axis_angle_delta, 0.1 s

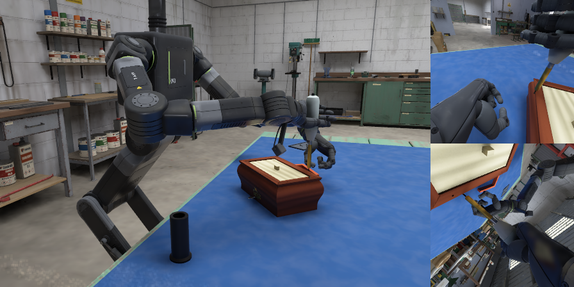R 613 -115 241, 90 42 -11, -43 88 -20, 0, tips 18 67 115, 21 79 126, 5 43 122, -12 59 120, -29 85 110. L 577 -42 75, -17 -64 -75, -97 26 0, 2, tips 17 -34 106, 18 -59 107, 6 -44 74, -10 -40 66, -22 -39 59. Base. Camera 630 -1067 401, -35 91 -24, 93 36 -1

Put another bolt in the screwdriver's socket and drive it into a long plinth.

right position: 0.0 0.0 0.0; rotation: -0.26 0.97 0.02 0.3; thumb: 0.2 2.1 -1.5; index: 0.0 -0.4 0.0; middle: 0.1 -0.9 -0.5; ring: 0.0 0.0 0.0; little: 0.1 0.0 0.0
left position: 0.0 0.0 0.0; gripper: 0.2; thumb: 0.0 -0.1 0.0; index: 0.0 0.0 0.0; middle: 0.0 0.0 0.0; ring: 0.0 0.0 0.0; little: 0.0 0.1 0.0
base: 0.0 0.0 0.0
